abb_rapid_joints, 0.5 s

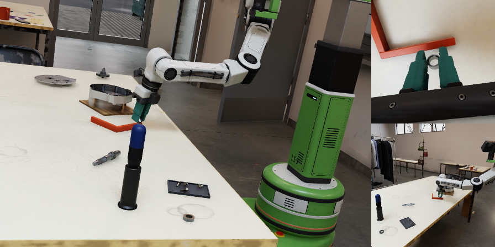R joints -67 63 74 61 -72 -84 -113, 857 273 50, 14 -20 -97, -83 -55 0, 21. Torso joints 389. Base. Camera 1313 1993 553, -33 -90 -27, -94 30 17
MoveAbsJ [-66.6,63.4,73.8,60.6,-72.4,-84.1,-113.2], vmax, fine, tool0;
g_MoveTo 20.7;
Set_torso [389.4];
Set_base [0.0,0.0,0.0];

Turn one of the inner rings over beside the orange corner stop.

MoveAbsJ [-71.2,55.7,65.6,54.7,-84.4,-81.5,-97.3], vmax, fine, tool0;
g_MoveTo 18.0;
Set_torso [390.9];
